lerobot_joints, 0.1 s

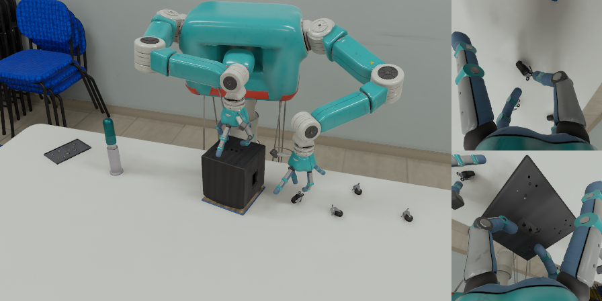R joints 94 17 -78 77 -86 86 8, 440 39 961, 0 0 -100, -33 -94 0, 40, tips 0 -27 111, 96 0 109, 0 27 111, -96 0 108. L joints 64 56 -76 103 -103 76 -77, 441 250 827, 0 0 -100, -74 -67 0, 30, tips 0 22 123, 95 0 110, 0 -21 123, -95 0 110. Torso joints 448. Base. Camera 1586 237 1693, -82 -16 -55, -19 98 -1
{"right_j1.pos": 94.2, "right_j2.pos": 16.6, "right_j3.pos": -78.0, "right_j4.pos": 77.5, "right_j5.pos": -86.4, "right_j6.pos": 85.6, "right_j7.pos": 8.3, "right_grip.pos": 32, "right_thumb_x.pos": 0.0, "right_thumb_y.pos": -27.1, "right_thumb_z.pos": 111.5, "right_index_x.pos": 96.0, "right_index_y.pos": 0.0, "right_index_z.pos": 108.6, "right_middle_x.pos": 0.0, "right_middle_y.pos": 26.6, "right_middle_z.pos": 111.2, "right_ring_x.pos": -96.1, "right_ring_y.pos": 0.0, "right_ring_z.pos": 108.2, "left_j1.pos": 64.2, "left_j2.pos": 56.1, "left_j3.pos": -76.4, "left_j4.pos": 102.7, "left_j5.pos": -102.7, "left_j6.pos": 75.6, "left_j7.pos": -77.4, "left_grip.pos": 24, "left_thumb_x.pos": 0.0, "left_thumb_y.pos": 21.8, "left_thumb_z.pos": 123.1, "left_index_x.pos": 94.8, "left_index_y.pos": 0.0, "left_index_z.pos": 109.9, "left_middle_x.pos": 0.0, "left_middle_y.pos": -21.5, "left_middle_z.pos": 123.0, "left_ring_x.pos": -94.6, "left_ring_y.pos": 0.0, "left_ring_z.pos": 110.1, "t1.pos": 447.6, "forward.pos": 0.0, "left.pos": 0.0, "turn_left.pos": 0.0}

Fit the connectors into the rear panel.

{"right_j1.pos": 94.1, "right_j2.pos": 16.5, "right_j3.pos": -78.1, "right_j4.pos": 77.2, "right_j5.pos": -86.5, "right_j6.pos": 85.5, "right_j7.pos": 8.1, "right_grip.pos": 23, "right_thumb_x.pos": 0.0, "right_thumb_y.pos": -18.6, "right_thumb_z.pos": 111.5, "right_index_x.pos": 96.4, "right_index_y.pos": 0.0, "right_index_z.pos": 108.3, "right_middle_x.pos": 0.0, "right_middle_y.pos": 19.1, "right_middle_z.pos": 111.2, "right_ring_x.pos": -96.8, "right_ring_y.pos": 0.0, "right_ring_z.pos": 107.7, "left_j1.pos": 64.2, "left_j2.pos": 56.1, "left_j3.pos": -76.4, "left_j4.pos": 102.7, "left_j5.pos": -102.7, "left_j6.pos": 75.6, "left_j7.pos": -77.4, "left_grip.pos": 24, "left_thumb_x.pos": 0.0, "left_thumb_y.pos": 21.2, "left_thumb_z.pos": 122.8, "left_index_x.pos": 96.8, "left_index_y.pos": 0.0, "left_index_z.pos": 107.9, "left_middle_x.pos": 0.0, "left_middle_y.pos": -21.4, "left_middle_z.pos": 123.2, "left_ring_x.pos": -96.5, "left_ring_y.pos": 0.0, "left_ring_z.pos": 108.1, "t1.pos": 447.6, "forward.pos": 0.1, "left.pos": 0.0, "turn_left.pos": 0.0}
